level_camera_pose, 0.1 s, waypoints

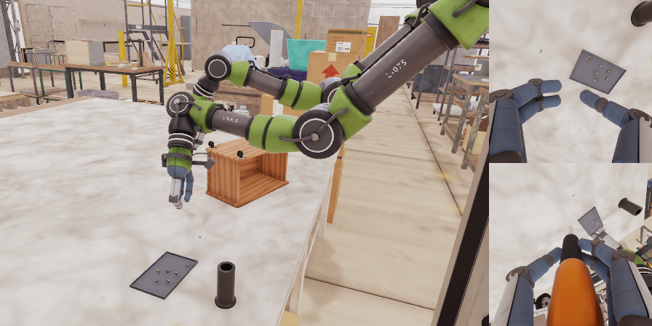R -147 309 959, -17 87 -46, 59 -28 -76, 19, tips 0 -19 145, 12 18 146, -12 17 147. L -143 416 788, 0 100 0, -7 0 -100, 23, tips 0 21 130, 12 -20 131, -12 -19 131. Base. Camera 565, 1 35 94, 100 -4 0
R463577490483587454559472424019t500500500i500500500m500500500 L464604447500600500493500400023t500500500i500500500m500500500 B500500500

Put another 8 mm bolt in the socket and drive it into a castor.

R463577490483587454559472424005t500520491i500482493m500483493 L464604447501600501494501400023t500499500m500501500 B500500501
